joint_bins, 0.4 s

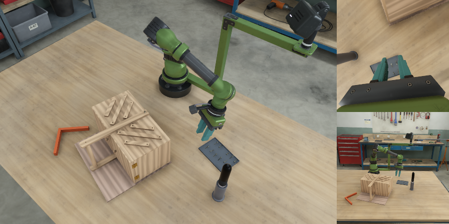R joints -11 39 69 105 -81 88 -80, 245 327 887, 25 -12 -96, -44 -90 0, 30. Camera 813 622 1745, -50 -41 -76, -63 77 0

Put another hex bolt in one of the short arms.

128 173 126 122 135 96 124 81
